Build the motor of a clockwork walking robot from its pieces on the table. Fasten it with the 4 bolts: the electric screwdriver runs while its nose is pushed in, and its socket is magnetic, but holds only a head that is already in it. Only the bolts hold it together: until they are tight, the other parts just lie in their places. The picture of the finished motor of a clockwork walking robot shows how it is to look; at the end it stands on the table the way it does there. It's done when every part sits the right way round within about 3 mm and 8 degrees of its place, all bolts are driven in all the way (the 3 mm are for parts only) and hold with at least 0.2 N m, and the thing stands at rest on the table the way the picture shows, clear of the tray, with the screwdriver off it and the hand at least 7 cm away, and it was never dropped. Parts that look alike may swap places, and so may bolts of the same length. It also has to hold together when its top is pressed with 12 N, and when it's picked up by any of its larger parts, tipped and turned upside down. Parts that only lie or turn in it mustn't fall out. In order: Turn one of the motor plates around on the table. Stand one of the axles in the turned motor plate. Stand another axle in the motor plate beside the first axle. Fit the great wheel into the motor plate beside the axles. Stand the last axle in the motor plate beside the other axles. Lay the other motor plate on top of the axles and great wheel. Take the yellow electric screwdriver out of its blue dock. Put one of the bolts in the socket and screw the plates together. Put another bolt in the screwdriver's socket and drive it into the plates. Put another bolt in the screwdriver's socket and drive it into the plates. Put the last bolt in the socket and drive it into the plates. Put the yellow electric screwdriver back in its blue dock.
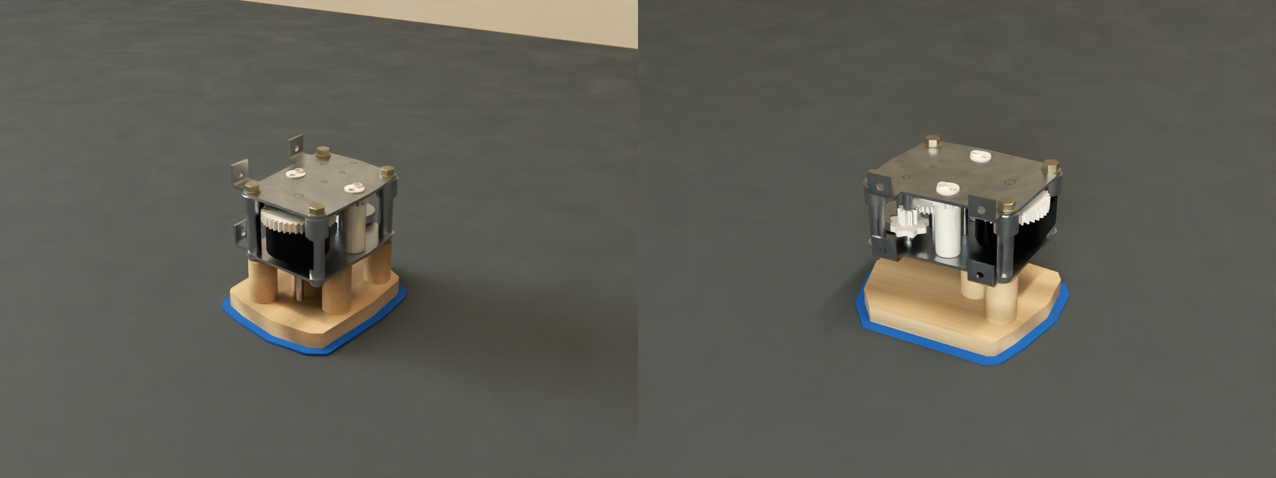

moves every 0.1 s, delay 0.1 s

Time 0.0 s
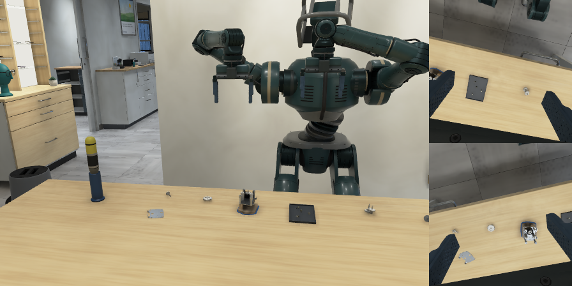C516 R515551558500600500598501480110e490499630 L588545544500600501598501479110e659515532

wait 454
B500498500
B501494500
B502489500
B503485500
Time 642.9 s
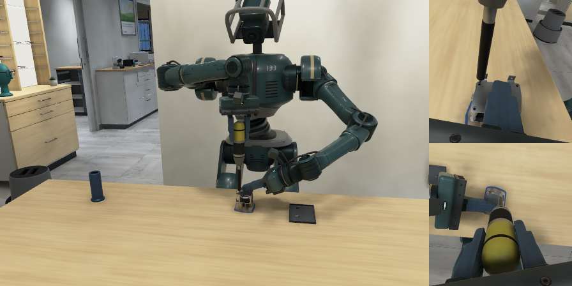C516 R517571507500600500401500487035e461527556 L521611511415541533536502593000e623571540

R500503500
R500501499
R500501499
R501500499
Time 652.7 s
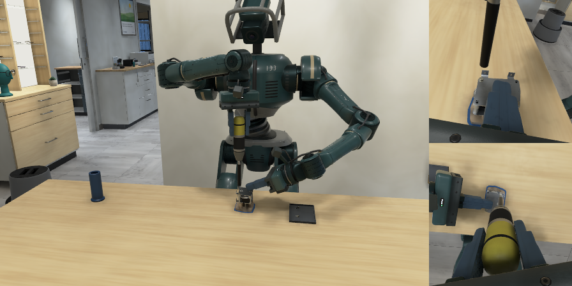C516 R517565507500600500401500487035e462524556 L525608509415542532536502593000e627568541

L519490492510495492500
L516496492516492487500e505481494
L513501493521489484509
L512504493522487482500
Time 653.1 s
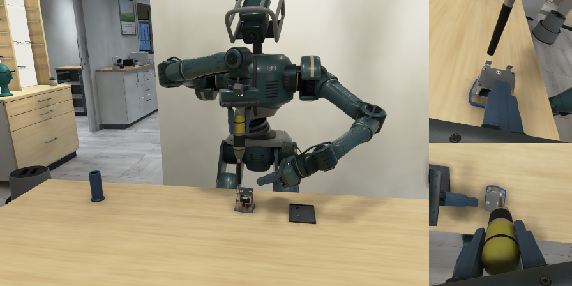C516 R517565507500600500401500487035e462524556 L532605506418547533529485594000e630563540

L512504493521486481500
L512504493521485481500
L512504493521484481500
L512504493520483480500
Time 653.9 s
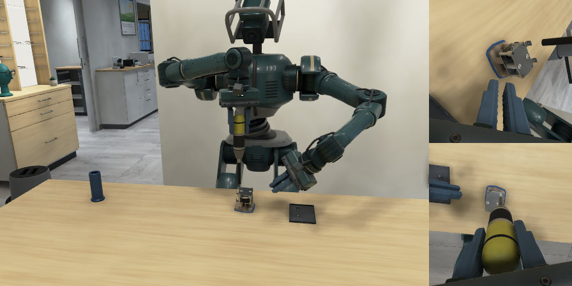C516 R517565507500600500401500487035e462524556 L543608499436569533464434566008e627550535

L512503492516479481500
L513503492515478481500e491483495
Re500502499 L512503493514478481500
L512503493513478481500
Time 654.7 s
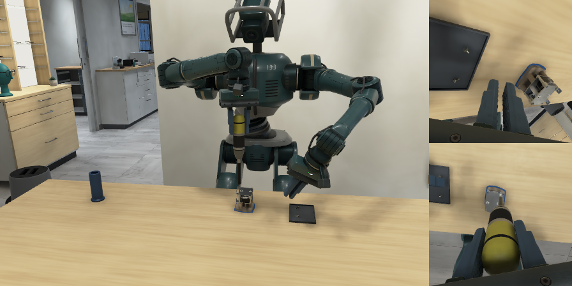C516 R517565507500600500401500487035e462525556 L554611493460586531408461490008e620538531

L512503493508475482500
L512503493507476483500e489488497
L510504494506478485500
L507507496504482488500
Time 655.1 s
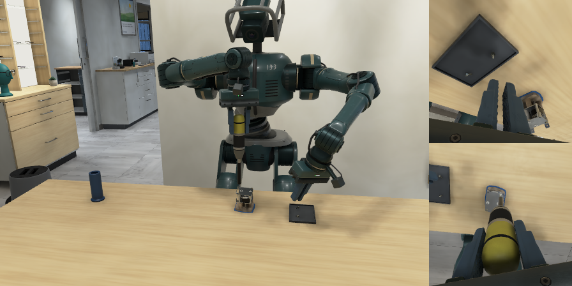C516 R517565507500600500401500487035e462524556 L559612490472591529410485459008e616535530

L504511499503487491500
L502512501501493495500
L499512503500497498500
L498510504500499499500
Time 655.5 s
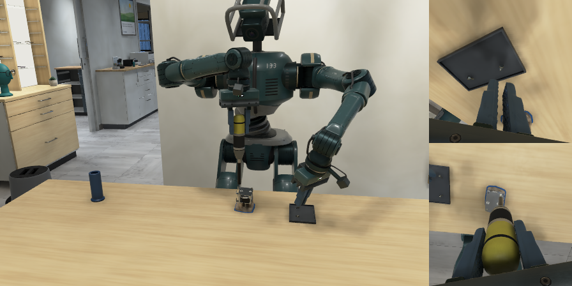C516 R517565507500600500401500487035e462524556 L561616489478593528419499441008e613535529

L498507502
L499503501
hold
hold
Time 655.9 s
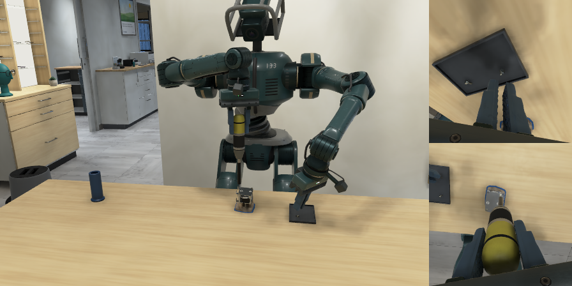C516 R517565507500600500401500487035e462524556 L560619491479594528420500440008e613536529

hold
L500500500
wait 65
L500501500
L499503501
L498506502
L498509503
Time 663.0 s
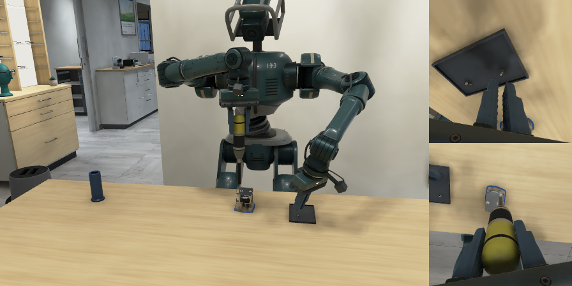C516 R517565507500600500401500487035e462524556 L560620491479594528420500440008e612536529

L498511504
L497511504
L497509503
L498508502
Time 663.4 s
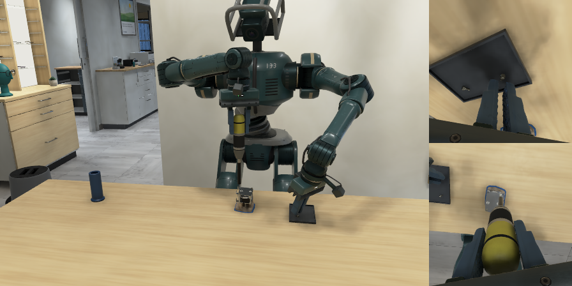C516 R517565507500600500401500487035e462524556 L559625492479594528420500440008e611539529

L499505502
L499503502
hold
hold
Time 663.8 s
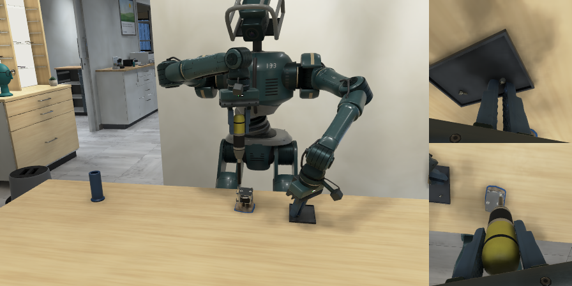C516 R517565507500600500401500487035e462524556 L558626493479594528420500440008e611540529

L500502500500500500497
hold
hold
L499502500500500500497
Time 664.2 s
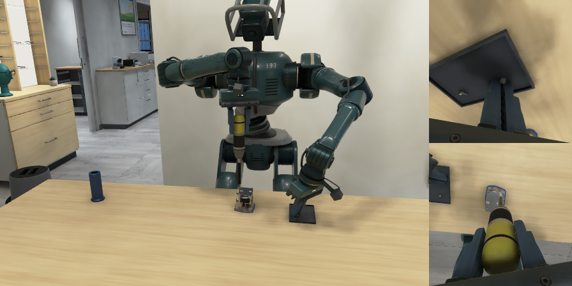C516 R517565507500600500401500487035e462524556 L559626493479594528420500440002e611540529

hold
hold
L500502501500500500505
hold
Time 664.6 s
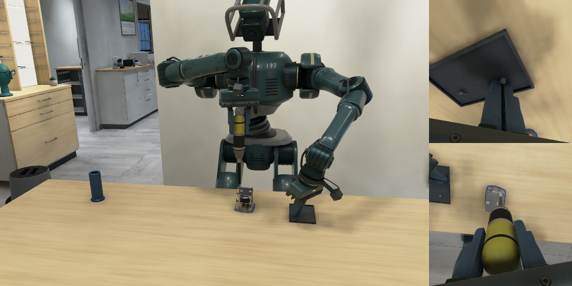C516 R517565507500600500401500487035e462524556 L558626493479594528420500440002e611540529

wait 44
L500501501
R503499500500502500500 L500499501
R506500500500504500500 L500496501
R512501499500507500500 L500490500500501501500
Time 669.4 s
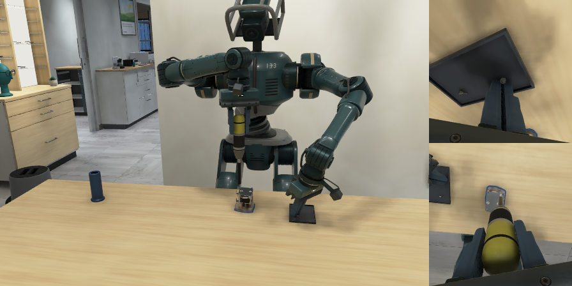C516 R517565507500600500401500488035e462524556 L558626493479594528420500440002e611540529

R518502499500511500500 L500486500500502502500
R522503500500513500500 L499487501498508505500
R523503500500514500500 L499490501496515509500
R523503499500514500500 L498493502494522513500
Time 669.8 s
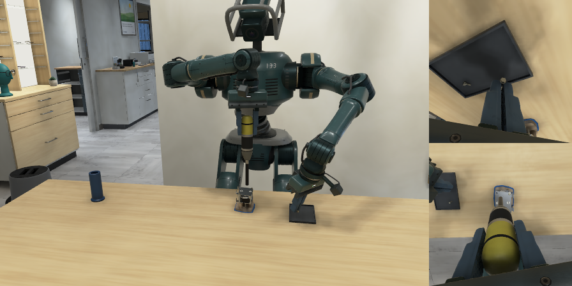C516 R524566506500600500400500502035e467524554 L558622493477593528417497444002e613537529

R523503499500514500500 L498496503493526516500
R523503499500514500500 L497498503492528517500
R521502499500513500500 L497498504490528517500
R516501499500510500500 L497498503489527517500
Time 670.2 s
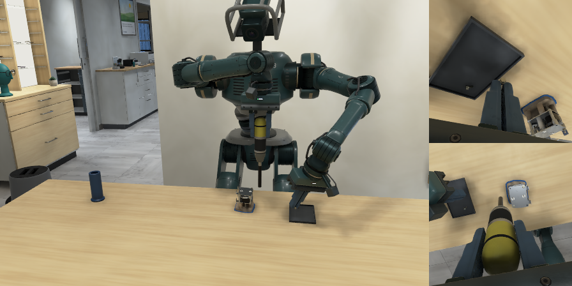C516 R535568505500600500403500526035e478524552 L557620494466589529406470484002e620541531

R510500500499506500500 L497497503488526518500
R505499500499503500500 L497497503488526518500
R501499500500501500500 L497498503487526517500
L497498503486526517500
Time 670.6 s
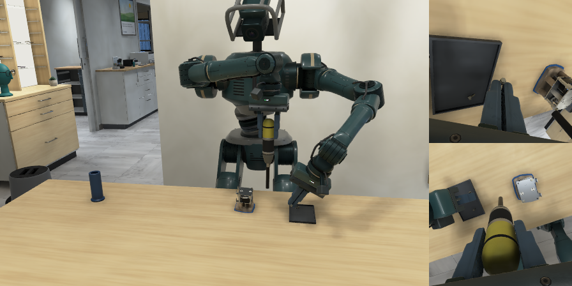C516 R539569505500600499406500533035e480524552 L556619495456585529416449521002e624544533

L497498504485525517500
L497497504484524518500
L498497503483524518500
L497497503482524518500e508507505
